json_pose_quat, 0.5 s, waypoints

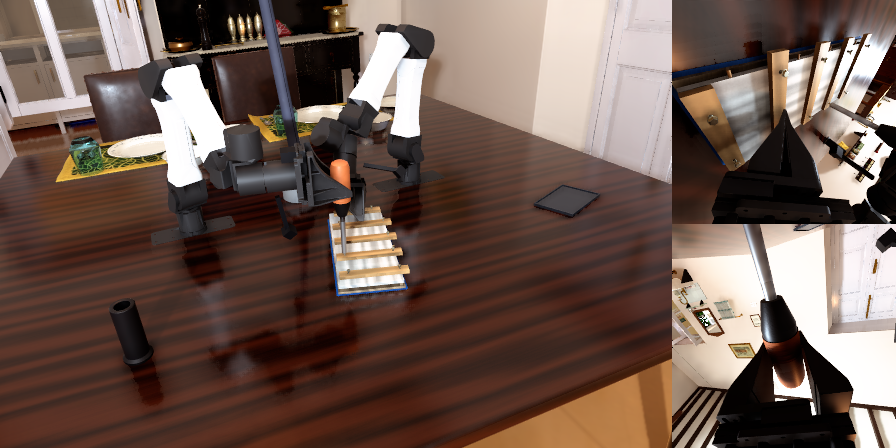R 394 -22 172, 23 97 0, -97 23 4, 37. L 269 62 39, 58 -33 -74, 64 -37 67, 0. Camera 1188 -324 542, -84 29 -46, 36 93 -7
{"right": {"position": [0.394, -0.022, 0.172], "rotation": [0.546, -0.428, 0.565, 0.447], "gripper": 0.037}, "left": {"position": [0.269, 0.062, 0.039], "rotation": [0.310, 0.808, 0.467, 0.181], "gripper": 0.000}}

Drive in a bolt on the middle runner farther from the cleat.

{"right": {"rotation": [0.546, -0.430, 0.564, 0.446], "gripper": 0.027}, "left": {"rotation": [0.310, 0.808, 0.467, 0.180]}}
